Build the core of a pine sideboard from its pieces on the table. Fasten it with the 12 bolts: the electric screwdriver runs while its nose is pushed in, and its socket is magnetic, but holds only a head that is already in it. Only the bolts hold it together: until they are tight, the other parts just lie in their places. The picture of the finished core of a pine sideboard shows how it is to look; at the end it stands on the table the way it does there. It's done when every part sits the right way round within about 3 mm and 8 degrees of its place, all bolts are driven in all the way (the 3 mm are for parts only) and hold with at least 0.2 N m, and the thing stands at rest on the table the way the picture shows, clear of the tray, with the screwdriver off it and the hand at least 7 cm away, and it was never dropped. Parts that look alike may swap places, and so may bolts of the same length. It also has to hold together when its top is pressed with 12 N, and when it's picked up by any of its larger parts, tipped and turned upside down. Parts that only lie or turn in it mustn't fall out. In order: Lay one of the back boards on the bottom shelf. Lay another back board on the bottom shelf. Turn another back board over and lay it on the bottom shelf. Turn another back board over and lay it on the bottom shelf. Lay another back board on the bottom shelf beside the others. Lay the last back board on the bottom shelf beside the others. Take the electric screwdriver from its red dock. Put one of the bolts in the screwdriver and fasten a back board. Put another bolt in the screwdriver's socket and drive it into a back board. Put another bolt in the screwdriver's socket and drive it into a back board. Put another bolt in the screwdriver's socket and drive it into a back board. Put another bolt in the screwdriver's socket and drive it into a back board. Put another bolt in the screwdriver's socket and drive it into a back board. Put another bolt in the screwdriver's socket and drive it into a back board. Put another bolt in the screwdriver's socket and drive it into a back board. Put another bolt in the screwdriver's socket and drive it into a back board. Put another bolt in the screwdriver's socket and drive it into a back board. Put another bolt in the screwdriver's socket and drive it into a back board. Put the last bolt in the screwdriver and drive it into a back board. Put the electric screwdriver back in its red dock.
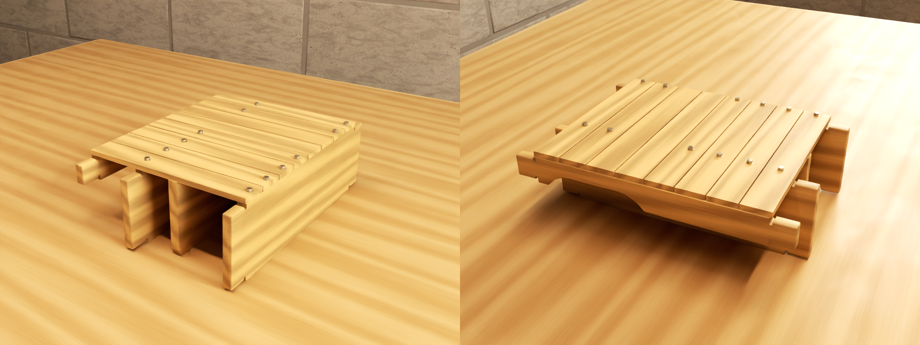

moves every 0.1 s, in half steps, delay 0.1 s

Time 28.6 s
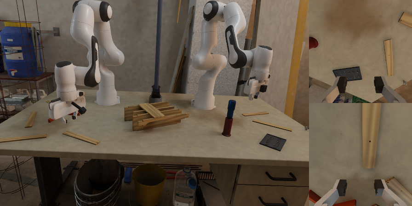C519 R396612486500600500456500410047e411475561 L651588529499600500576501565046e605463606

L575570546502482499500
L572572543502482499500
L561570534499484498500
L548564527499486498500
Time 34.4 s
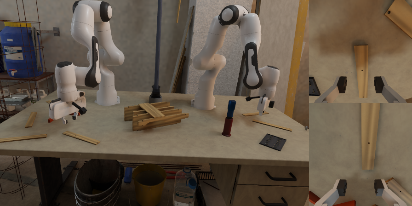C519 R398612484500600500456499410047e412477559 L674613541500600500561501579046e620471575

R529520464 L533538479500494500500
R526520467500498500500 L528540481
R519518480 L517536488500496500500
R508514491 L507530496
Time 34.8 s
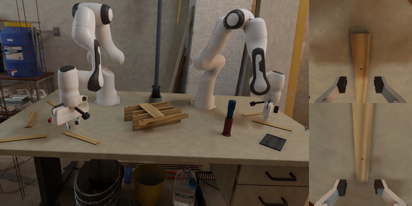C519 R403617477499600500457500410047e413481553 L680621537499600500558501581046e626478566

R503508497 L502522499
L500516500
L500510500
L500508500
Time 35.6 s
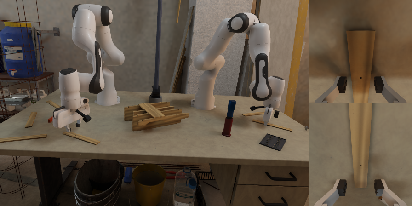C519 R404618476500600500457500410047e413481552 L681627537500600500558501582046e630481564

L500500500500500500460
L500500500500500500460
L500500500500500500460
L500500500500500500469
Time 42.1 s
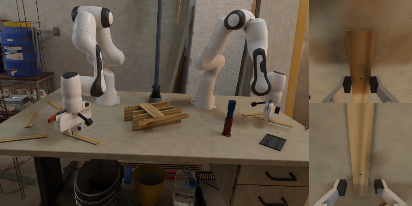C519 R406623475500600500457500410047e414485548 L680615536500600499566501575030e622473572

R500516500 L480396481502546499500
R500510500 L472396475500548500500
R500508500 L462400470501548502500
R500504500 L452408467501550502500
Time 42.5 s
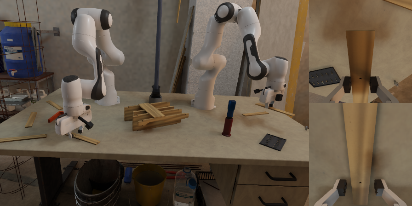C519 R407626475500600500457500410047e414487546 L675593532500600500588500548030e612465592

L445412463501550502500
R500502500 L438418460501550502500
R500502500500500500460 L431422458500550500500
R500502500500500500460 L425430458500550500500
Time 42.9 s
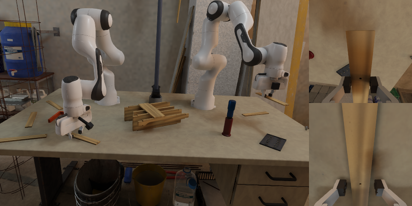C519 R407627475500600500457500410047e414487546 L662575524501600500599499512030e605463608

R500500500500500500460 L420434457501550502500
R500500500500500500468 L414440459501550502500
L409446461500550500500
L405452464500550500500
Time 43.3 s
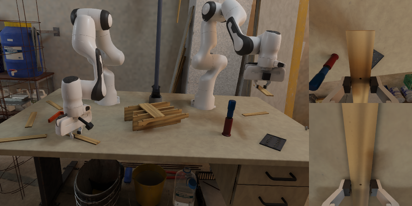C519 R407627475500600500457500410031e413487546 L644563515501600500597499475030e601464617

L403456465501550502500
L402460467501548502500
L397464471501548502500
L395468471501550502500
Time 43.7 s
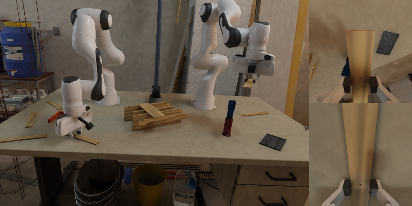C519 R407627475500600500457500410031e413487546 L623554509501600500581499442030e602464621

L394474474500550500500
L391480479500550500500
L390482483501550502500
L391488485501550502500
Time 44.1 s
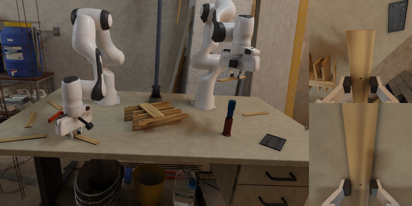C519 R407627475500600500457500410031e413487546 L600549504501600500554499416030e603464620

L390494488501550502500
L389498492499550502500
L388504497499550502500
L389508498501548502500
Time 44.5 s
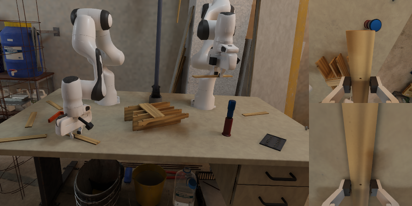C519 R407627475500600500457500410031e413487546 L577548502500600499519499402030e603464616

L390514504500548500500
L394520507498550501500
L395528511499550502500
L396538517501548502500
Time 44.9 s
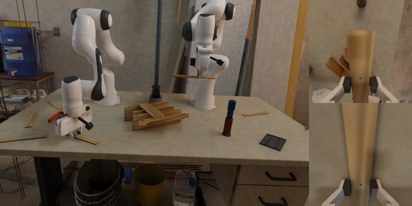C519 R407627475500600500457500410031e414487546 L554552504501600499482499402030e600463609

L400546520501550502500
L406556522501550502500
L415566524501548502500
L424578525501548502500
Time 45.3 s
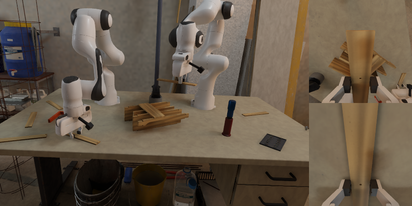C519 R407627475500600500457500410031e414487546 L534564508500600500447500415030e594463600

L435588526499550502500
L451596523499550502500
L466598519500546500500
L479592513500540500500
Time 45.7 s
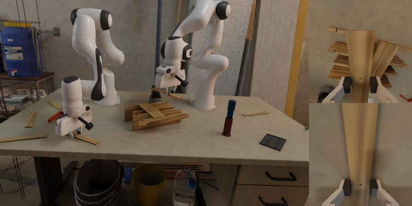C519 R407627475500600500457500410031e414487546 L522583513500600500420500440030e585465588

L490574507499532502500
L496550501499522502500
L500528500500512500500
L502512499
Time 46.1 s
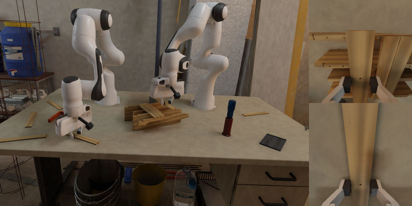C519 R407627475500600500457500410031e413487546 L521595514499600500411499455030e579468581

hold
hold
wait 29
L494504500
L486508502
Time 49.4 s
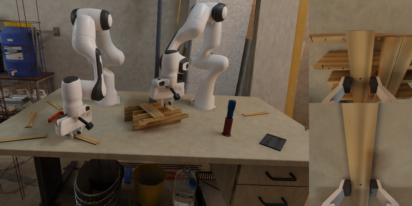C519 R407627475500600500457500410031e413487546 L521595514499600500411499455030e579468581

L476514503
L470516503499500502500
L474520504
L482524503499498502500
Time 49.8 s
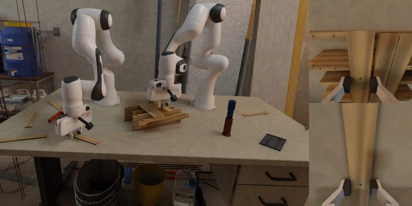C519 R407627475500600500457500410031e414487546 L516598515499600500411499455030e576470578

L490522501
L496516501
L499508498
L500506500
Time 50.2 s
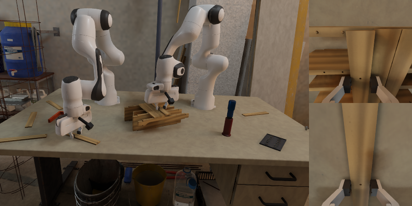C519 R407627475500600500457500410031e413487546 L514602515498600499411498455030e574472575

hold
L500502500
hold
L499502498500500500514
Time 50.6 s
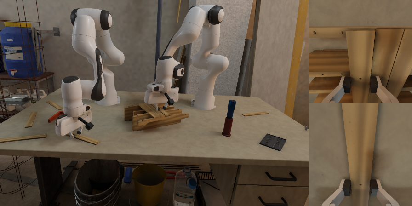C519 R407627475500600500457500410031e413487546 L514603515498600499411498455030e573472575

L500500500500500500509
L500500500
hold
hold
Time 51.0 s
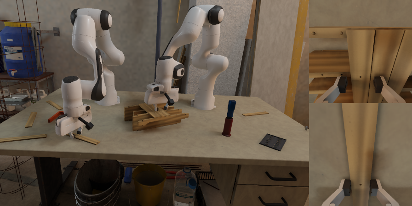C519 R407627475500600500457500410031e413487546 L513603515498600499411498455039e573472575

hold
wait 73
R500490500 L500490500
R500480500 L500478500
R502464499500494500500 L503456495500498500500
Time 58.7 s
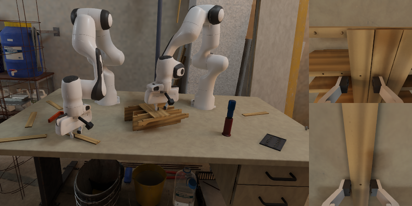C519 R407625475500600500457500410031e414486547 L513601515498600499411498455039e574471576

R505454503500486500500 L507436489500494500500
R511446503500476500500 L520422475500488500500
R516450505500468500500 L536420460500484500504
R526456509502464499500 L555426446502482499500
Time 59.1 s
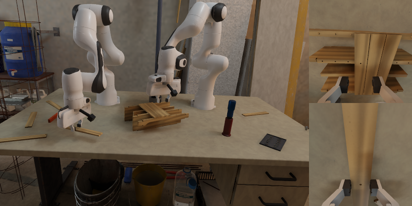C519 R409614476500600499473499404031e414480554 L518586510498600498415497448039e581467584

R531460512502464499500 L565436440502484499500
R535462512500464500500 L575450437502482499500
R540464513500462500500 L582458439499482498500
R542470514500462500500 L587466444499482498500
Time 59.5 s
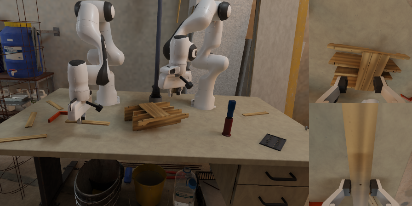C519 R416606478499600499501499400031e415475561 L534574497499600499422498437043e587465587

R543470512500464500500 L589468450500482500500
R544474514502464499500 L593474457500482500500
R546476513502462499500 L597478462500482500500
R546478515502462499500 L603482467499482498500
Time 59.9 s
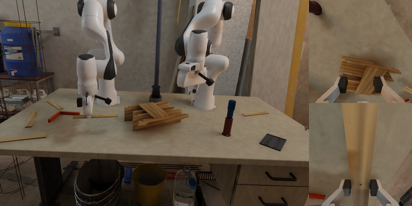C519 R426600481499600500530500404031e417472567 L553568487498600499431498427043e592464588

R546478515499464498500 L605486474499482498500
R548480515499464498500 L605488482500484500500
R548482515500464500500 L605492489500484500504
R548484515500462500500 L608494496502482499500
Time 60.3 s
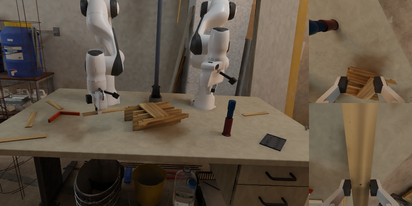C519 R436596485500600499555500416031e419469572 L576566483499600499441498419044e596464590

R548484515500462500500 L608496505501482498500
R549486516502464499500 L608498513499482498500
R551486516502464499500 L606502520500482500500
R549486516500464500500 L604504527500482500500
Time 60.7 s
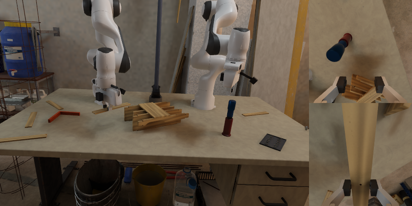C519 R446593488500600500576500435031e422468575 L600565485499600499452499412047e600463594

R549486516500464500500 L602506532499482498500
R549488516500464500500 L600508539501482498503
R549488516501462498500 L598508541502482499500
R551488516501462498500 L594510549500482500496
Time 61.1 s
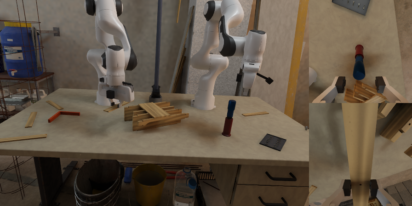C519 R457590492500600500591500459031e424467578 L621567493499600499465499407050e604463599

R550490514500464500500 L592512555499482498500
R550492514500464500500 L590516560501482498500
R551494516500464500500 L586516564502482499500
R551496516500464500500 L584518569500482500500
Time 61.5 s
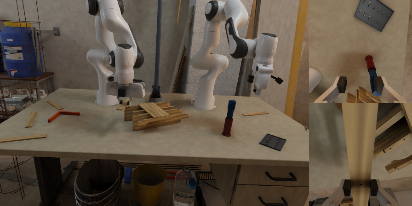C519 R468589495500600500599500486031e426467579 L641570506499600500477499403046e606463606

R550496518500462500500 L582520569500482500500
R549498516500462500500 L577524575502484499500
R551500516500464500500 L573524576501484498500
R548508515502464499500 L570524579499482498500
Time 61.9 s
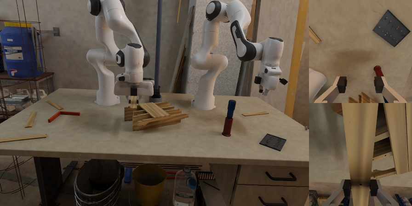C519 R479588498500600500599500514031e428468578 L657574522499600499490499401046e607464612

R546514515501464498500 L566526580502482499500
R538522514500466500500 L565526583502482499500
R528526508500472500500 L563528583502482499500
R514526504499480498500 L559532584500482500500
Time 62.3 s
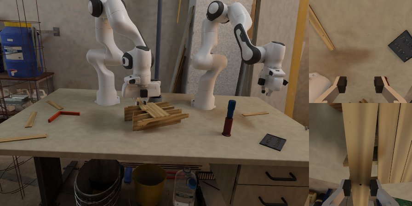C519 R487592501500600500592500539031e430470574 L672580539499600500503500400046e608464615

R504518501499486498500 L555534586502482499500
R500510500 L552536589501482498500
L550538587501482498500
R500500500500500500500 L548544588502482499500
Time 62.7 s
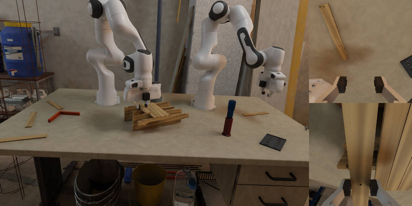C519 R488595501500600500590500545031e430471571 L683588558500600500516500401046e609464614

L546550588500482500500
L540556584500482500500
L536560577502482499500
L528564563503484497500
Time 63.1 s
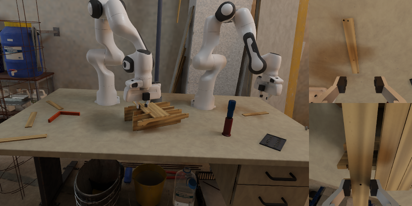C519 R488595501500600500589500545031e430470572 L691599576498600499529500404046e616465601

R500500500 L519566549501486498500
L511558530502490499500
L504542513502494499500
L501522502502496499500
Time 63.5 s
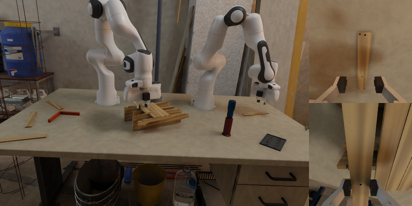C519 R488595501500600500589500545031e430470572 L694611584499600499536499407046e625470583

L500508500502498499500
L500502500
hold
hold
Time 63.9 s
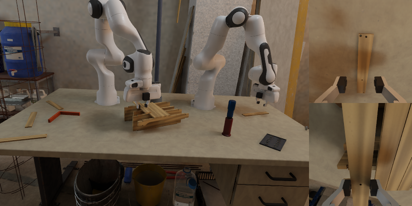C519 R488595501500600500589500545031e430470571 L694612584499600500537500407046e626471582

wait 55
R502502501 L499502498
R506506505 L499510496500502500500
R511512507 L495522491
R515518508501500502500 L491540486500506500500
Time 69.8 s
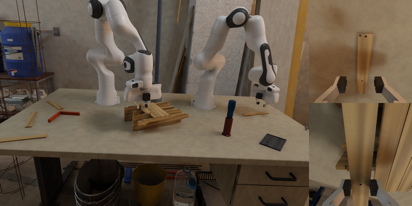C519 R489596502500600500590500545031e430471571 L694614583499600500537500407046e627472579

R517522507 L491550486500506500500
R512522507 L491548490500506500500
R503520503 L496536495
R501514502 L499526498
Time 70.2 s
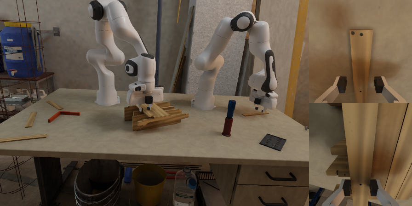C519 R491601503499600500589501545031e432473567 L692624580500600500533500405046e635478574

R500510500 L498518501
R500506500 L500510500
R500504500 L502506499
R501502502 L500506500
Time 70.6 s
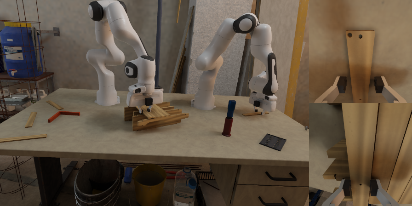C519 R491602503500600500589500545031e432474566 L692627580500600500533500406046e638480573

R502502501
hold
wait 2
R500500500500500500514 L500500500500500500460
R500500500500500500508 L500500500500500500460
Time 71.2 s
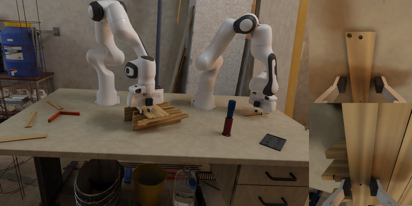C519 R492603503500600500589500545031e432474565 L692627580500600500533500406046e638480573

L500500500500500500460
L500500500500500500465
hold
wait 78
R500496500 L500496500
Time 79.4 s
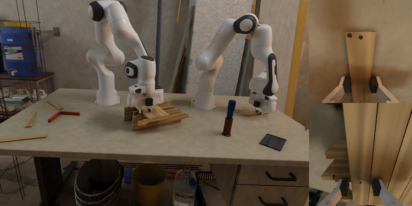C519 R492603503500600500589500545039e432474565 L692627580500600500533500405030e638480573

R500486500 L500486500
R500474500498504501505 L499468498500502500500
R499462498494516502500 L496442493497504503500
R499458498490532503503 L486424481494506506500
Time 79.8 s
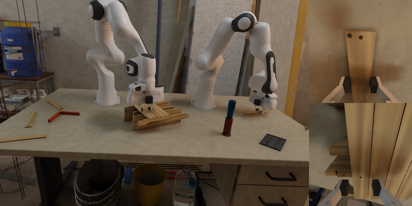C519 R492598503499600498592502540043e432472570 L692620580499600499531499405030e632476576

R499462496485548505500 L469416461488508510500
R499468496481558506500 L455418447486510515500
R499470498480560508500 L446424441486510517500
R499470498481562512500 L441428437486512517500
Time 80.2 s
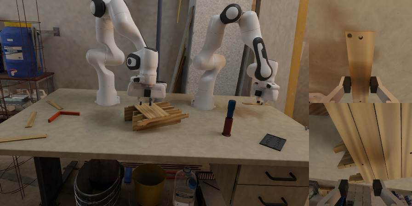C519 R491590503492599487600508500042e432469577 L683603570490599491526494404030e617465597

R499470496481562514500 L438430433484512517500
R499470496484562515504 L436434434484512517500
R497470497486562517500 L433438433484512517500
R499468498489562518505 L431442431484512517500
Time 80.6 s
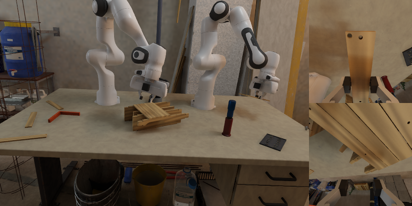C519 R491584502474595484587516453042e434468579 L669589556478596482518486403030e607464616

R500468500492562521500 L429444432487512519500
R500470500494562523506 L425448433487512519500e481506533
R498470499496564522500 L425448433487510519500
R499470498498564521500 L423450434487510519500
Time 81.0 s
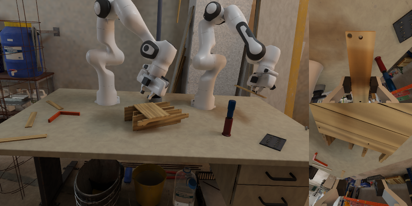C519 R490577502454589496552523418048e438471575 L653578541464590476513479403030e602465625

R500470500503562522500 L421450434487512519500
R501472502507562523503 L419452435487512519500
R500470500509562522500 L416454436487512521500
R502472499510562520500 L412456439487512521500
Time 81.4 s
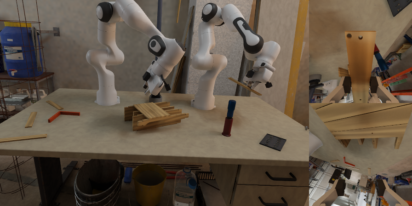C519 R490570502445580522504530405051e443477566 L636568528451583472507473404030e604467629

R502472501514564519500 L412456439489512520500
R502472501516564518500 L411458441489510520500
R502472499517564516500 L409460442489510520500
R504472499521562513504 L408462445489512520500
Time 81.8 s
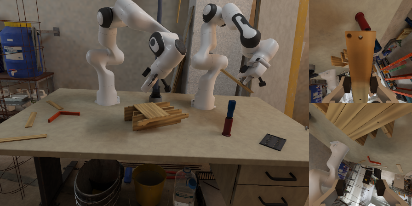C519 R491564502454570554457535417051e445484557 L617560516438573471504467406030e607467629

R504472499522564510500 L408464445490512522500
R506470498523564508500 L406466445490510522500e510492464
R505468496523564506497 L405468448492510521500
R505470494524564503500 L403466450491512519500
